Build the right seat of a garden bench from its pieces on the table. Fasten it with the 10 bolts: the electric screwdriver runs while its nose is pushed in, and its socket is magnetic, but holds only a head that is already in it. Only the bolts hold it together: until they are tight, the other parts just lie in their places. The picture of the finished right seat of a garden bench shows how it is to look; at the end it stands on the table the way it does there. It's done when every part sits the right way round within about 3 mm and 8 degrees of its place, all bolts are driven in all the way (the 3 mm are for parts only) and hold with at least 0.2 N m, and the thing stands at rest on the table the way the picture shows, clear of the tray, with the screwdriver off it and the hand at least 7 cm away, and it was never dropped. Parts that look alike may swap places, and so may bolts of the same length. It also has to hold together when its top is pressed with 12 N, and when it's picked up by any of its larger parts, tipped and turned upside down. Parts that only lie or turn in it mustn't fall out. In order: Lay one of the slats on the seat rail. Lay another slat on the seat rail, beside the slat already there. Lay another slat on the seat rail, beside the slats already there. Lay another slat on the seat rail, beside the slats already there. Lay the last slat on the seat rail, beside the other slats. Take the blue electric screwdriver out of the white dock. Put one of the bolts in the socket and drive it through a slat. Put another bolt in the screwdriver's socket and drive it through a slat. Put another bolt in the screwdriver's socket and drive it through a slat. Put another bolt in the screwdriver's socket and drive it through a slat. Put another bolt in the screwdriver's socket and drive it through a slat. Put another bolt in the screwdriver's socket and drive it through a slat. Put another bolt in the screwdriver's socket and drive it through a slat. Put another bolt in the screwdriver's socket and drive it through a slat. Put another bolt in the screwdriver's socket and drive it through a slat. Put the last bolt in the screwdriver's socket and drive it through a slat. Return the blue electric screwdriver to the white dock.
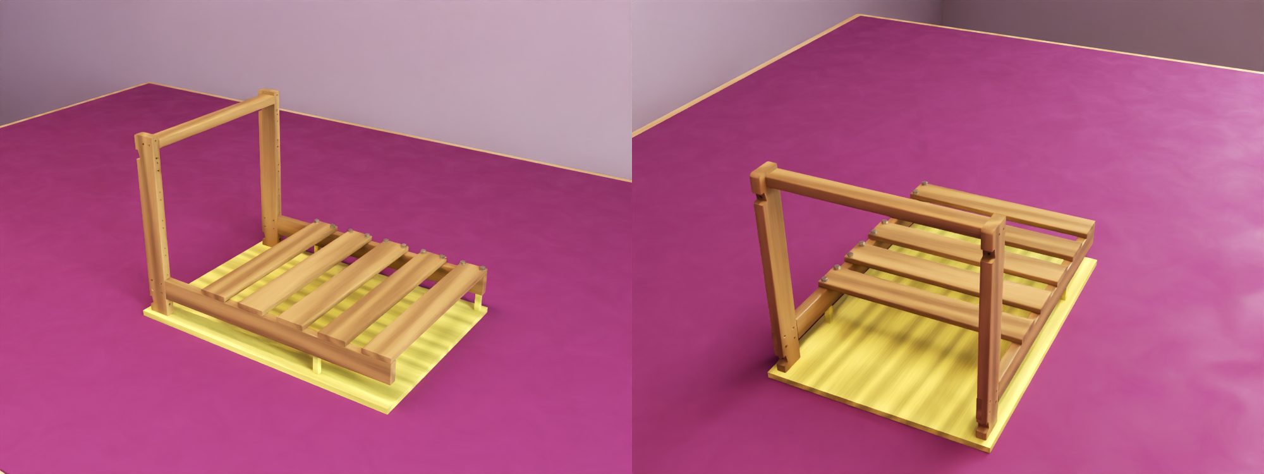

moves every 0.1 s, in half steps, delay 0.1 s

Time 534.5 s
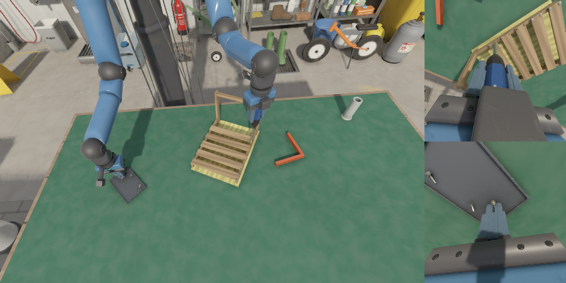C554 R386700353499600505402500481002e391622428 L528649381499600501408500460034e503604455

R503508488498500499500
R501510491
R500508496 L500496500501500498500
R499506497
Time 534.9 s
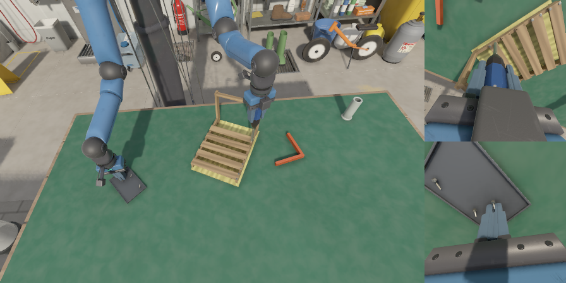C554 R386701350500600501402500482002e391622427 L528650381499600501408500460034e503604455

R499500497
R499488497
R501476498
R501474503
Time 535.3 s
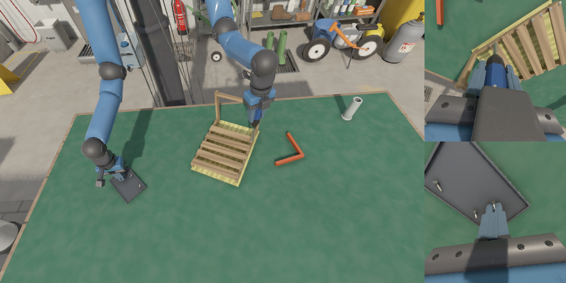C554 R386700350500600501402500482002e391622427 L528649381500600501408500460034e503604455

R500480504
hold
hold
hold
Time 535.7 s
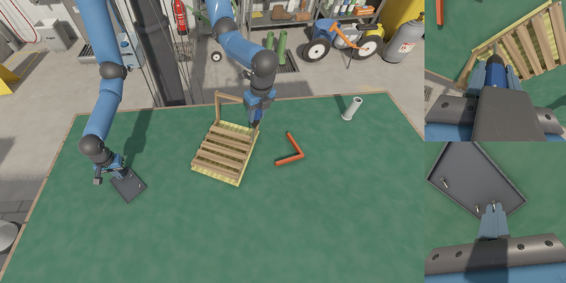C554 R386696350500600501402500482002e391622428 L528649381500600501408500460034e503604455

hold
hold
hold
hold
